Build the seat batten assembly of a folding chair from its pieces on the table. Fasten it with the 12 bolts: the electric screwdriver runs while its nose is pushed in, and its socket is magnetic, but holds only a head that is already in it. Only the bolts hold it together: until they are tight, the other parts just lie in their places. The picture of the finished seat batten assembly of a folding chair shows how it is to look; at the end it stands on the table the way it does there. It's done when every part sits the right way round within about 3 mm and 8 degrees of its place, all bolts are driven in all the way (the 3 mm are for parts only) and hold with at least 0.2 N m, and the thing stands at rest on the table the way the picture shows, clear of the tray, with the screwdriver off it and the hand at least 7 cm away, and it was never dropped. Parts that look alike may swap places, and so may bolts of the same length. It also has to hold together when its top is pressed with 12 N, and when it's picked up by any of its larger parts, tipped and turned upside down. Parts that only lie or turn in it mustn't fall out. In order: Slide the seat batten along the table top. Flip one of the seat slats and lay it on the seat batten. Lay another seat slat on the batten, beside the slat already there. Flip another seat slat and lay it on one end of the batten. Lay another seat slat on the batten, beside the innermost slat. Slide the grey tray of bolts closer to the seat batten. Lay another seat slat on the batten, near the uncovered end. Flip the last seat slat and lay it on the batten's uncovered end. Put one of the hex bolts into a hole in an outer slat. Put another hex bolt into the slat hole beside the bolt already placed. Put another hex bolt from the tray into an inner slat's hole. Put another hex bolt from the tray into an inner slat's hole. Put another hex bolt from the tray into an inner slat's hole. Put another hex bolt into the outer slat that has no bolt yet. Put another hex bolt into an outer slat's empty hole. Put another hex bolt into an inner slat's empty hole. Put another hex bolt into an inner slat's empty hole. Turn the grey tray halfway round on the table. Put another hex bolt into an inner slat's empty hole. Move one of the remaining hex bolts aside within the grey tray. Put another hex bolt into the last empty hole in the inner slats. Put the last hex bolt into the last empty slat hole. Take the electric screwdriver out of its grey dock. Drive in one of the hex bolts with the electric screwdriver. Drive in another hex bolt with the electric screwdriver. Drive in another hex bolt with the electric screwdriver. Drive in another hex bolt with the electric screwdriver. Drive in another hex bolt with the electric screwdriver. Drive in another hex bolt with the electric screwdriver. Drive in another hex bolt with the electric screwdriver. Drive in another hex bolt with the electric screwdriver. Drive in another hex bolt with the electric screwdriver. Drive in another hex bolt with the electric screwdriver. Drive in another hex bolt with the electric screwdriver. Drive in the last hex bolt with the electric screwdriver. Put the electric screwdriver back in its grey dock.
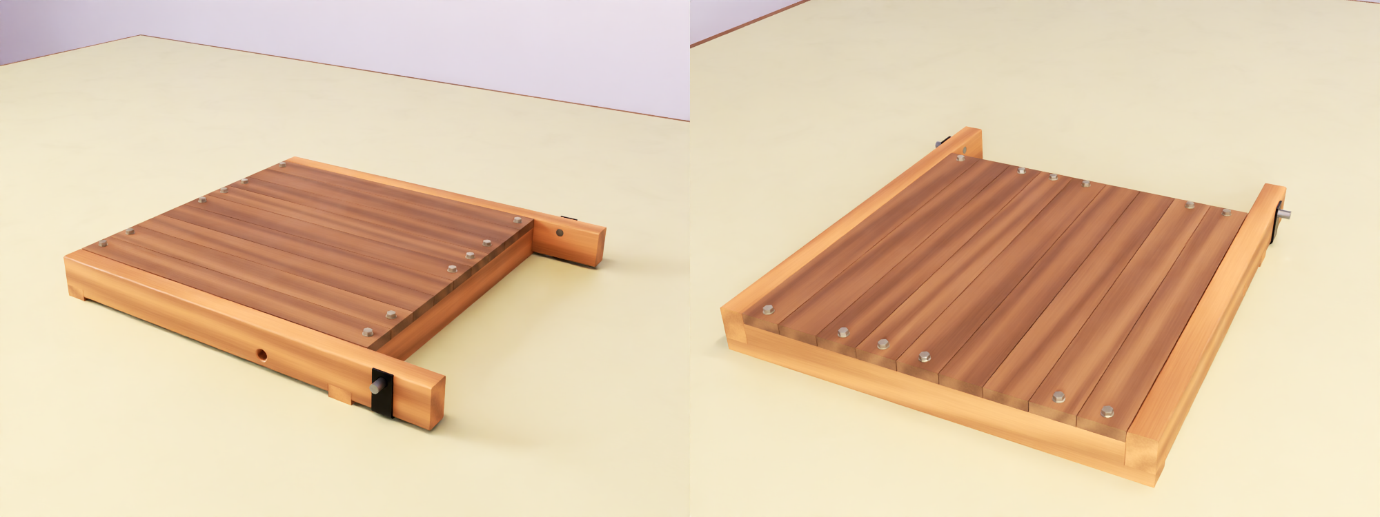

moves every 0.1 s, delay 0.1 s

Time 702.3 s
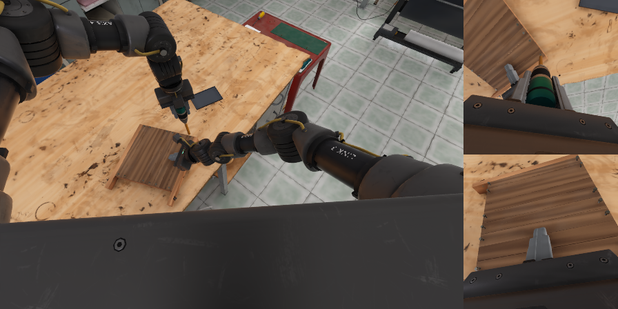C565 R435689336425563520526500596000e536607311 L454650361500600500592500540035e412552327

L499506502
L499505501
L500506500
L500506500
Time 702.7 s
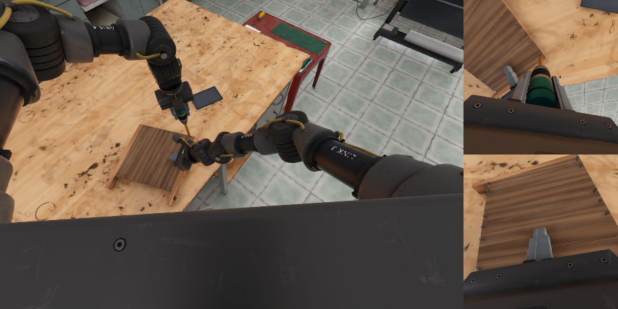C565 R435689336425563520526500596000e536607311 L453653362501600499592500540035e413555327

L500506501
L499505501
L500505501
L500506501
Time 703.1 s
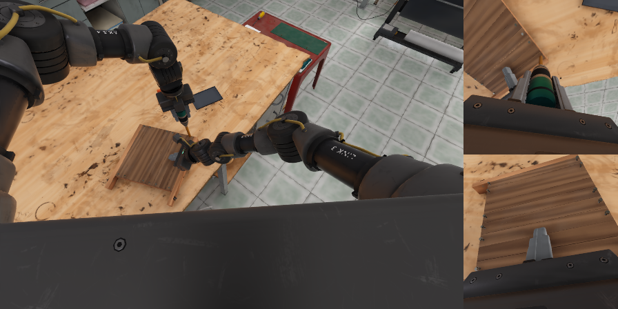C565 R435689336425563520526500596000e536607311 L453656362501600499592500540035e413556327

L500507501
hold
hold
L499504500
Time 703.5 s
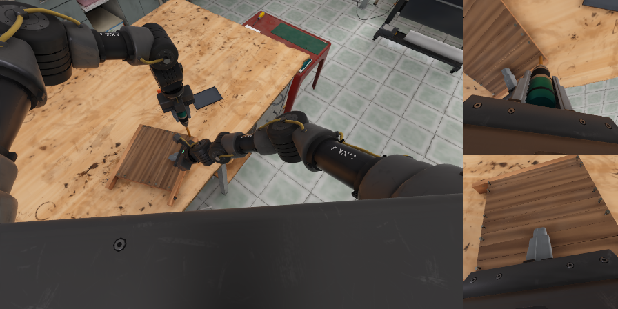C565 R435689336425563520526500596000e536607311 L453657362500600499592500540035e414557327

L499505500
hold
L500505501
L500506501
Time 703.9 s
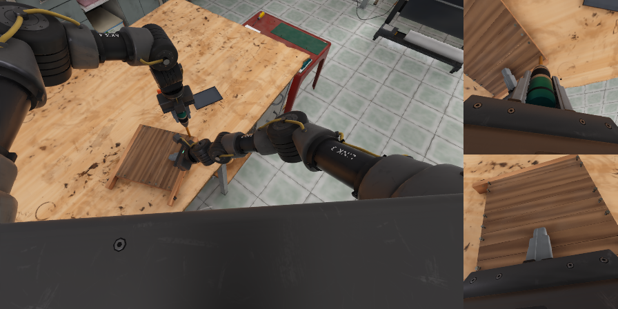C565 R435689336425563520526500596000e536607311 L453657362500600500592500540035e414557327

hold
hold
L499505500
L499506500
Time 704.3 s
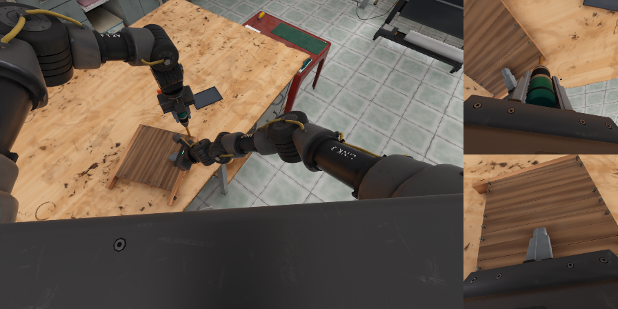C565 R435689336425563520526500596000e536607311 L453657362500600499592500540035e414557327

hold
hold
L500506501
hold
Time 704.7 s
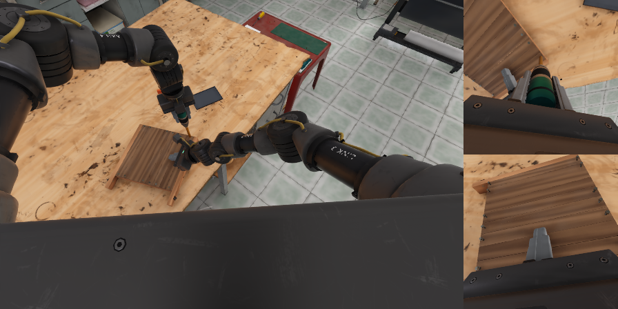C565 R435689336425563520526500596000e536607311 L453657362500600500592500540035e414558327

hold
hold
L499506500
hold
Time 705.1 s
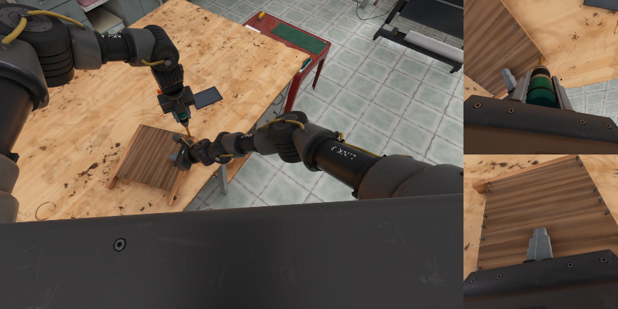C565 R435689336425563520526500596000e536607311 L453658362500600499592500540035e414558327

hold
hold
L500506501
hold
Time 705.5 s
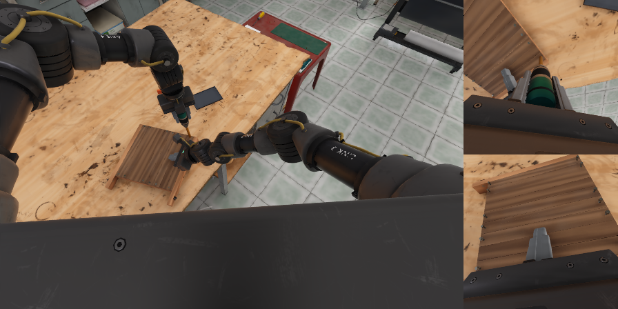C565 R435689336425563520526500596000e536607311 L453658362500600500592500540035e414558327

hold
L499506500
hold
hold
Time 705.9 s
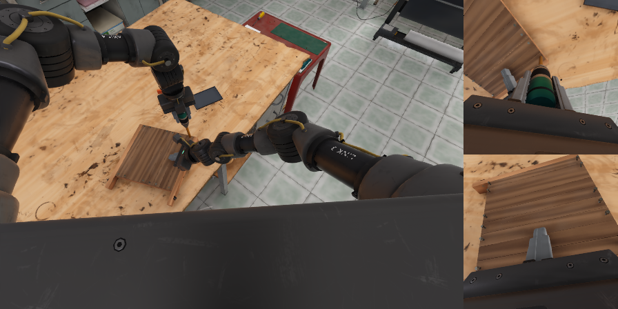C565 R435689336425563520526500596000e536607311 L453658362500600500592500540035e414558327

hold
L500506501
hold
L499506500
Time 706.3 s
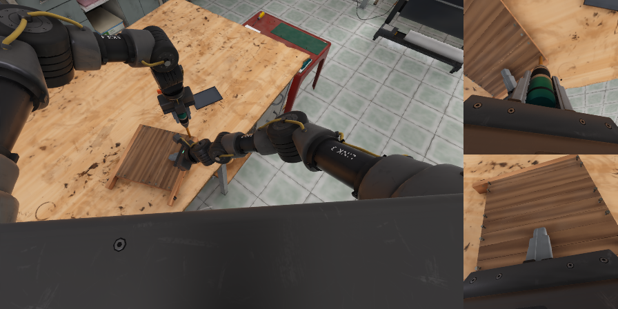C565 R435689337425563520526500596000e536607312 L453658362500600499592500540035e415558327

L499506500
hold
hold
hold
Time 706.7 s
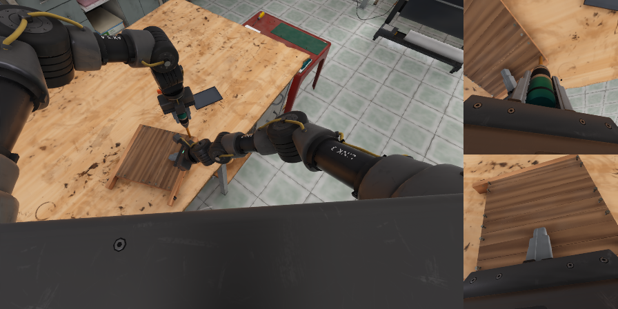C565 R435689336425563520526500596000e536607311 L453658362500600500592500540035e414558327

L500506501
hold
hold
L499506500
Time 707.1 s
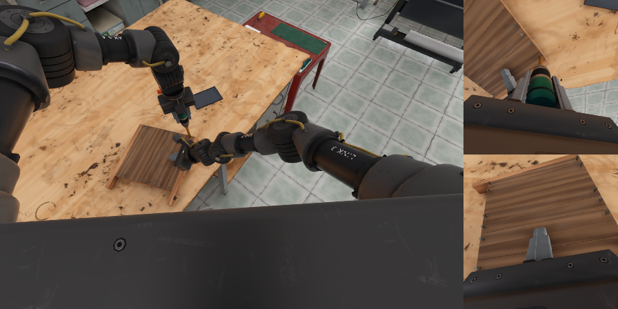C565 R435689337425563520526500596000e536607312 L453658362500600499592500540035e415558327

hold
hold
hold
L500506501
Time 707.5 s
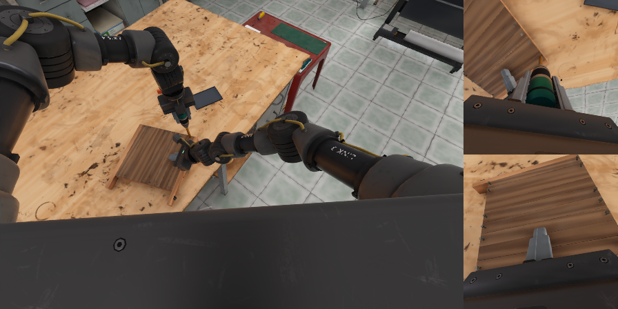C565 R435689336425563520526500596000e536607311 L453659362500600500592500540035e414558327

hold
hold
L499506500
hold
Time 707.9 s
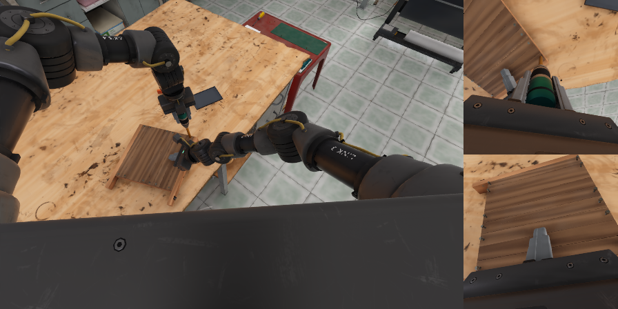C565 R435689337425563520526500596000e536607312 L453659362500600500592500540035e415558327

hold
hold
hold
Le490555487
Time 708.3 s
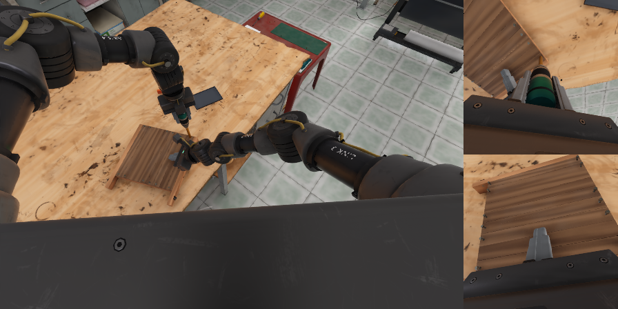C565 R435689337425563520526500596000e536607312 L453659362500600500592500540035e414558327

hold
hold
hold
hold
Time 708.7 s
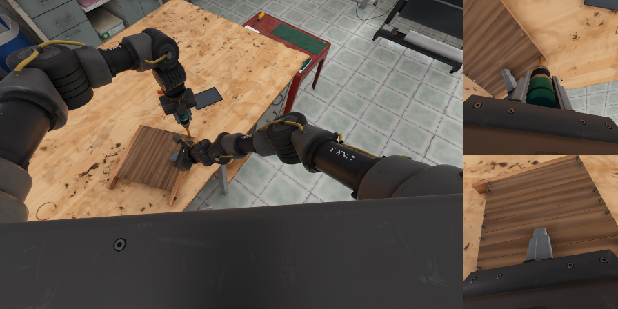C565 R435690336425563520526500597000e535607311 L453660362499600500592501540035e412572324

hold
hold
hold
hold
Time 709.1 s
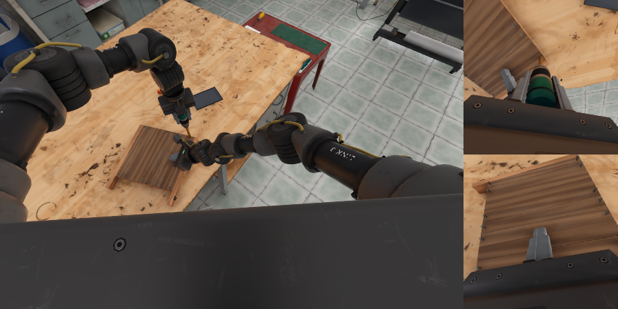C565 R435690337425563520526500596000e535607311 L453660362500600500592500540035e412572324

hold
hold
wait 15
L500504501
L499501501e499496502
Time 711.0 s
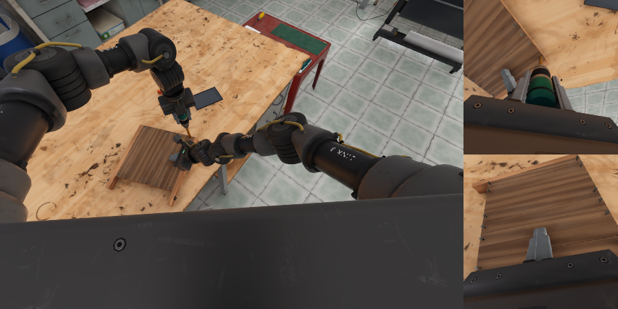C565 R435690337425563520526500596000e535607311 L453660362500600500592500540035e412572324

L498497501
L495493502e495488502
L488487504e492481502
L481481506e489476502
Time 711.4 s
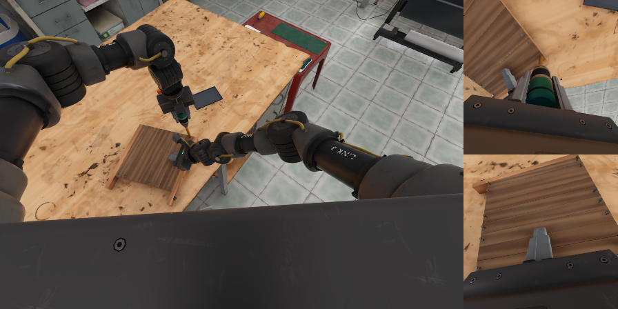C565 R435690336425563520526500596000e536607311 L452657362501600499592499539035e409567324

L478483505e486477500
L477487505e487480499
Re498502499 L480492505
L486496504e493490500
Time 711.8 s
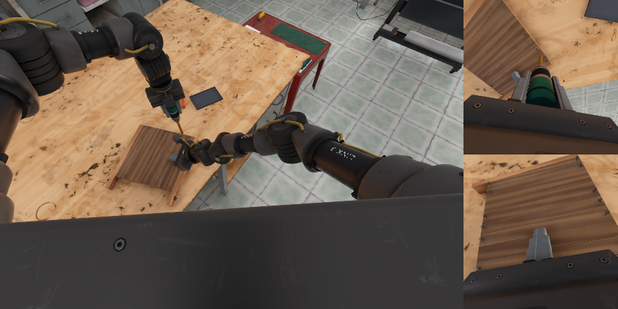C565 R435691336425563520526500597000e535608311 L443651364501600499592500540035e404560324

hold
L498498502
hold
hold
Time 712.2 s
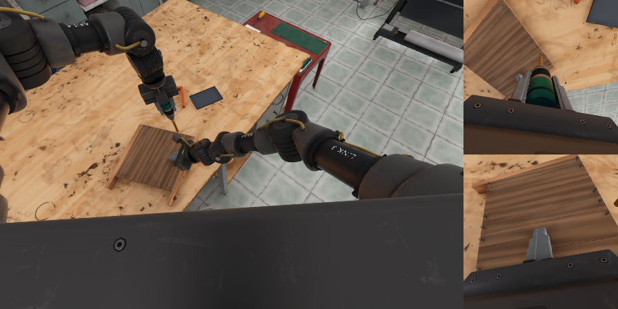C565 R435689336425563520526500596000e536606311 L441649365501600499592500540035e403557324

hold
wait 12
L498501502
L497504503
L497507503
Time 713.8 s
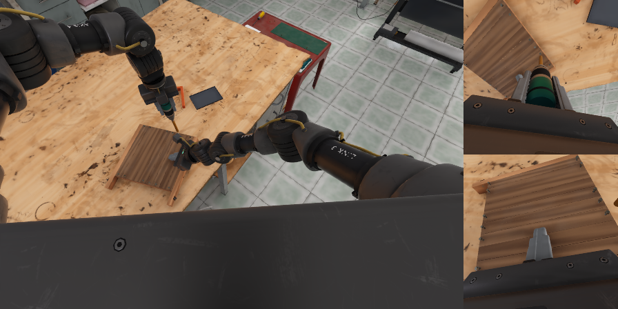C565 R435689336425563520526500596000e536606311 L440650365501600499592500540035e403557324

L498507502
L499506501
L500506500
L500506500
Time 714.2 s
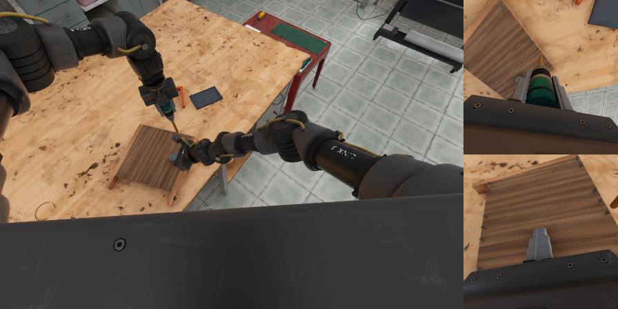C565 R435689336425563520526500596000e536606311 L440652366501600499592500540035e404559324

L500506501
L499506502
L499506501
L499506500
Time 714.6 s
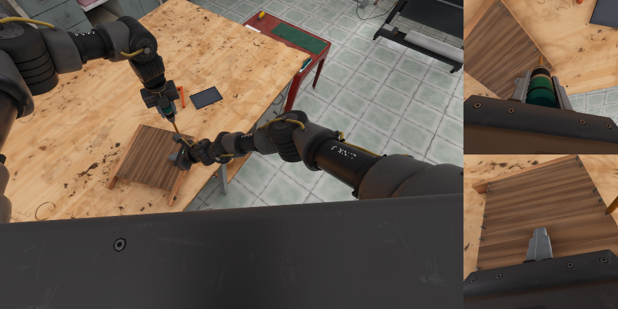C565 R435689336425563520526500596000e536606311 L440655366501600499592500540035e404561324

L500506500
L500507500
hold
hold
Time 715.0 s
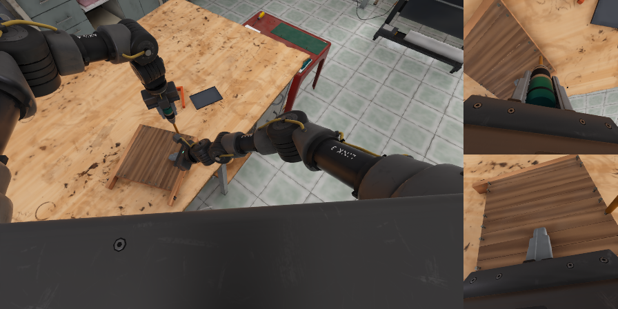C565 R435689337425563520526500596000e536607312 L440656366500600499592500540035e405561324

L500506501
hold
hold
L500505501
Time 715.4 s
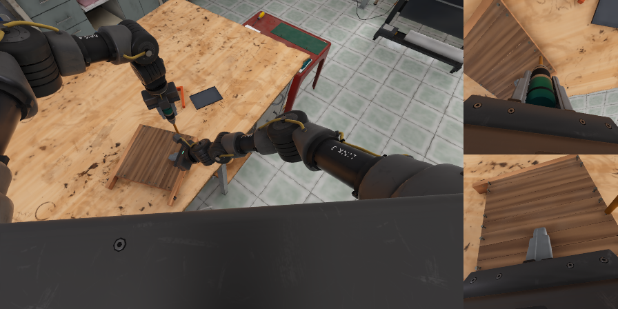C565 R435689336425563520526500596000e536607312 L440657366500600499592500540035e405562324

L499506501
hold
hold
L500506500
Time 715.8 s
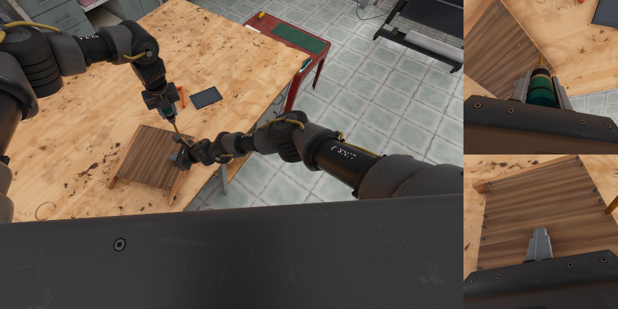C565 R435689336425563520526500596000e536607312 L440657366500600499592500540035e405562324

hold
hold
L499506501
hold
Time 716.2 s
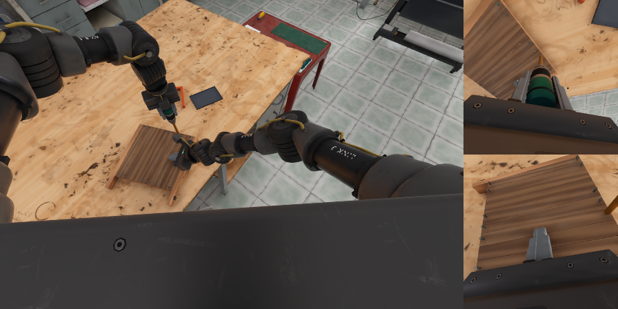C565 R435689336425563520526500596000e536607312 L440657366500600500592500540035e405562324

hold
L500506501
hold
hold
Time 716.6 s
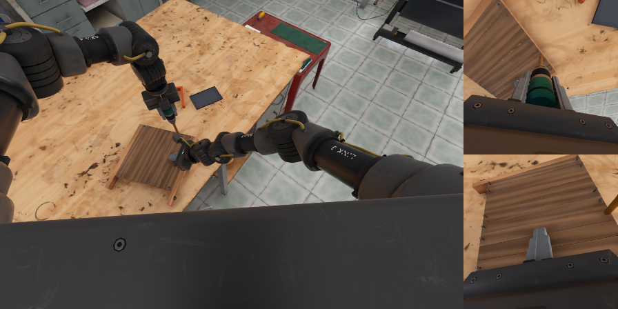C565 R435689337425563520526500596000e536607312 L440658366500600499592500540035e406562324

hold
L500506500
hold
L499506501
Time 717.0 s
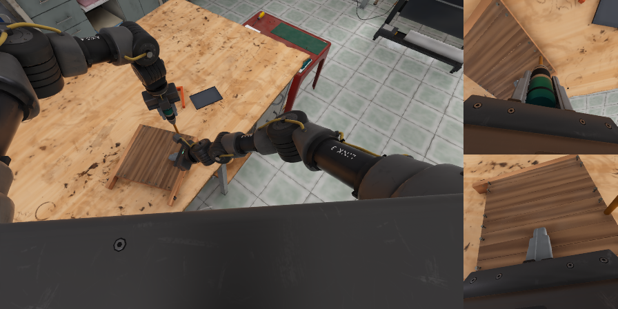C565 R435689336425563520526500596000e536607312 L440658366500600499592500540035e405563324

L499506501
hold
L500507501
hold
